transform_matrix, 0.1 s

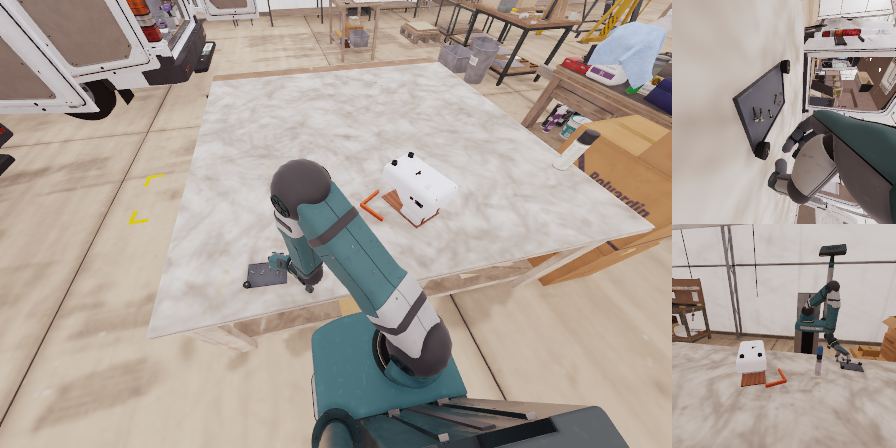R 454 286 42, 74 -8 -67, 14 99 3, 5, tips 18 33 106, 18 62 107, 6 44 74. Base. Camera 12 161 801, 59 -10 -80, -17 -99 0
matrix: -0.664 0.138 0.735 0.454 0.116 0.990 -0.080 0.286 -0.739 0.032 -0.673 0.042; gripper: 0.005; thumb: 0.018 0.033 0.106; index: 0.018 0.062 0.107; middle: 0.006 0.044 0.074
base: 0.000 0.000 0.000

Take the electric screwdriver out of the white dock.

matrix: -0.737 0.229 0.636 0.454 0.205 0.972 -0.112 0.284 -0.644 0.048 -0.764 0.043; gripper: 0.000; thumb: 0.018 0.037 0.104; index: 0.018 0.058 0.105; middle: 0.006 0.044 0.071
